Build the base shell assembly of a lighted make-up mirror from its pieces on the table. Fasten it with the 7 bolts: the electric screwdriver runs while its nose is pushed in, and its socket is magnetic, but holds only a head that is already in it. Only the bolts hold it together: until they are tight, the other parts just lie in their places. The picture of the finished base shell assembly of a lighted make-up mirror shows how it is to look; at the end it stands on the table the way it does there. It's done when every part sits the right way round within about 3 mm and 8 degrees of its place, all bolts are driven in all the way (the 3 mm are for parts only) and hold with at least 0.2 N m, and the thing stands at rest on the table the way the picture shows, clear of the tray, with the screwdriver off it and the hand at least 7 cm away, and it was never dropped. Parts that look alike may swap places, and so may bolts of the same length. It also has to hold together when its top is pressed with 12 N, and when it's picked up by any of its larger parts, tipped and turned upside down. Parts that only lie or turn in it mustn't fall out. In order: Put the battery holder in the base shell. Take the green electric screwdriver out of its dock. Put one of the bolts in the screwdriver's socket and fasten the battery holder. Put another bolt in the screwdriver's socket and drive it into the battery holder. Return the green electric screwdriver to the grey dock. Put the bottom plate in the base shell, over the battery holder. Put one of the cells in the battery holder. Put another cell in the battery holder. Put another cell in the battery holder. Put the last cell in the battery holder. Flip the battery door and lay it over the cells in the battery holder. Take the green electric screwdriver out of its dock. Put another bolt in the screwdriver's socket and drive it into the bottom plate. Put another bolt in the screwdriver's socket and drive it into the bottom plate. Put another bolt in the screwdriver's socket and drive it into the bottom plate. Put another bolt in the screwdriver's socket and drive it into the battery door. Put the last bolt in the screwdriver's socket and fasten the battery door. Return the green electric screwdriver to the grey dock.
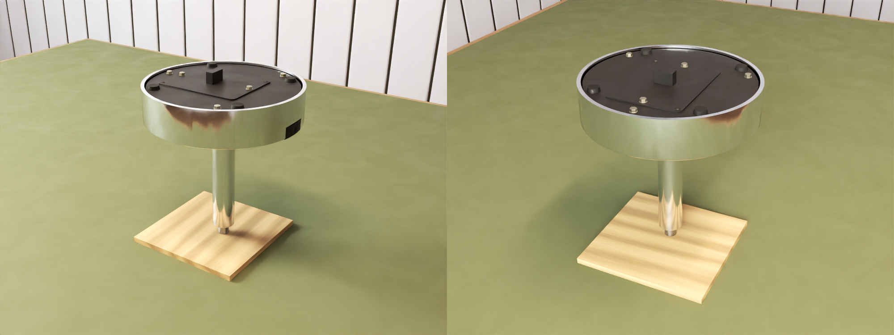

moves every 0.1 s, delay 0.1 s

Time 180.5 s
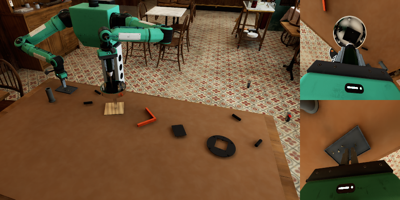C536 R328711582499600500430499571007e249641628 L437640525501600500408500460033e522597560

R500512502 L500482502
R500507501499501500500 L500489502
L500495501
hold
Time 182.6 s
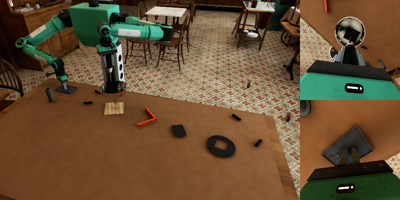C536 R328715582499600500432499573012e250642628 L437635525501600499408500460033e522596560

hold
R500495501
R499488500
R494479495
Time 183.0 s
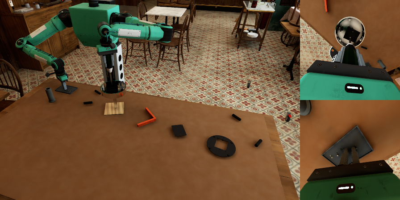C536 R328714582499600500432499573012e249642628 L437635525501600499408500460033e522596560

R489472490
R484470486
R481472484
R483479487
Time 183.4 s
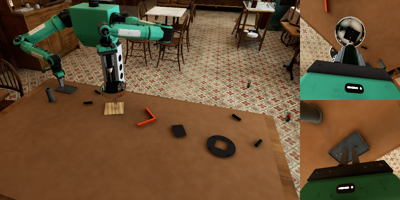C536 R323702577499600500432499573012e246635628 L437635525501600499408500460033e522596560

R489486492
R496493496
R499497499
hold
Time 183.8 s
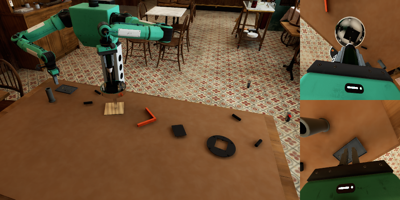C536 R319697573499600500432499573012e245632628 L437635525501600499408500460033e522596560

hold
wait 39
R500499501500500500512
R502499502500497500500
R505500503500493500500
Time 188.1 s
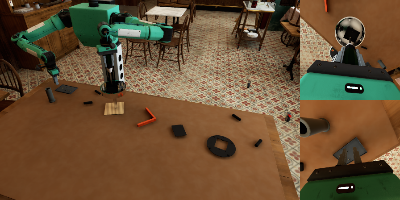C536 R320697574499600500431499572024e245632628 L437635525501600499408500460033e522596560

R508502505500487500500
R509503505499480500500
R510506506499473500500
R511508506500470500500
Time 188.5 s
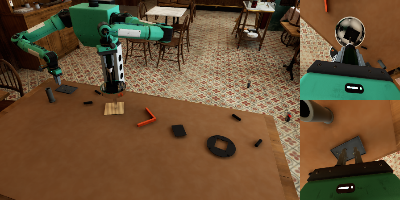C536 R323699575499600500413500550024e246633626 L437635525501600499408500460033e522596560

R511508506500468500500
R510508506500468500500
R509509506500470500500
R508508505500473500500
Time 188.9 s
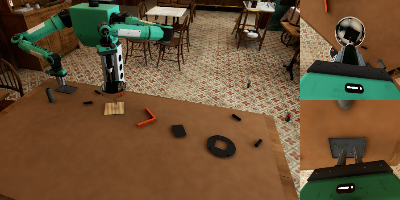C536 R328703577499600500400499506024e248633623 L437635525501600499408500460033e522596560

R507507504500479500500
R506507504500486500500
R503504503500493500500
R501501502
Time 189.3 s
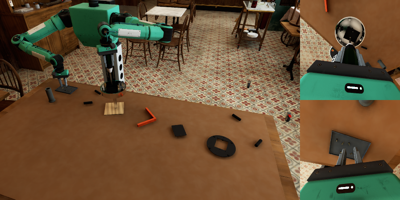C536 R330706578499600500401499483024e250634621 L437635525501600499408500460033e522596560

hold
hold
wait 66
R500501501500500500485
R499506501500499500500
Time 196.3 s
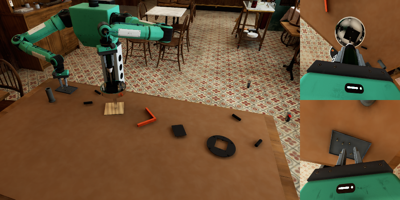C536 R330706578499600500401499483024e250634621 L437635525501600499408500460033e522596560

R499511500500498500500
R499515500500497500500
R499517500
R499514501
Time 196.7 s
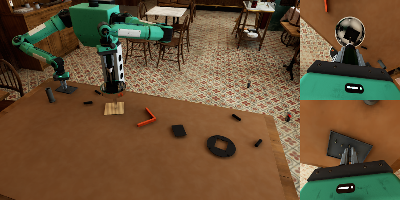C536 R330713578499600500402499480008e251636621 L437635525501600499408500460033e522596560

R500509502499499500500
R500504501
R500501501500500500492
hold
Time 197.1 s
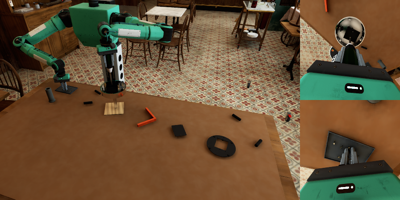C536 R330715578499600500402499479004e251637621 L437635525501600499408500460033e522596560

hold
hold
hold
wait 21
R499499501 L498497500
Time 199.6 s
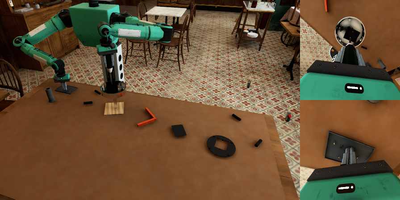C536 R330715578499600500402499479002e251637621 L437635525501600499408500460033e522596560

R499493501 L494494497501500501500
R501484499499500499500 L488490492504498503500
R505474494498499498500 L480486484509496506500
R511467487497497497500 L473485477513494509500e476497480
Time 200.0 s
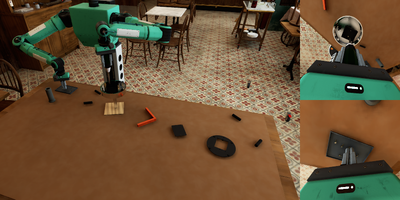C536 R331709577501600499402500479002e250635621 L432632521496600506410499457033e517595556

R518464478494494496500e503486484 L466488472516492512500
R524465472491492494500 L461492472518491513500
R528467471489492493500 L457497477519491513500
R531470472489492493500 L456504486520492512500
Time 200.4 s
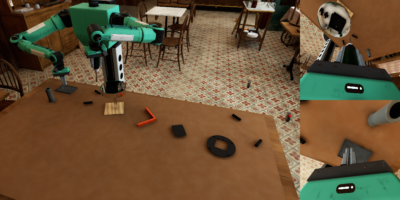C536 R342693565510598486406505467002e252630614 L414630508474590534417497444033e504596546

R531469469488491493500 L457507498518493510500
R531470467488491493500 L464509506514494508500
R531472468488492493500 L475508509509496505500
R531473468487492494500 L486505508
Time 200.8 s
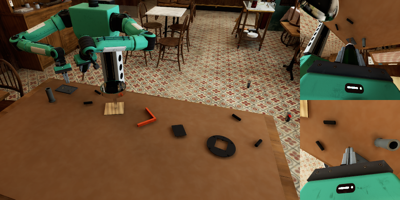C536 R354682552521594473411507456002e258628605 L401633509463580547421500438033e494602541

R532474467487492495500
R532474466487493495500 L499499503
R531475466487493495500
R531477467487493495500
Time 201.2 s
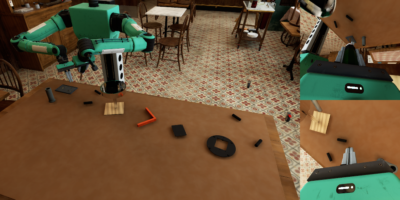C536 R368671537531586459417504445002e265626597 L400634510462580547422500438033e494603540

R529480468488494496500
R525483473490495497500
R516489481494497498500
R509494489497499499500
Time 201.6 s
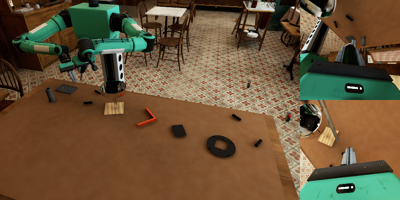C536 R378665525538578451421500438002e272626590 L400634510462580547421500438033e494603540

hold
R500498501
hold
hold
hold
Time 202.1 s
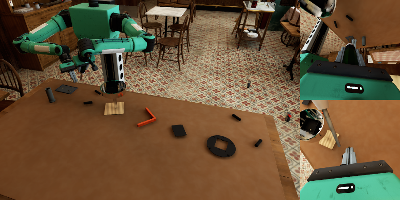C536 R379664524538578450421500438002e273626590 L400634510462580547422500438033e494603540

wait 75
L500498502500501501500
L500498501498506504500
L499498501495511507500
L499498502494513508500
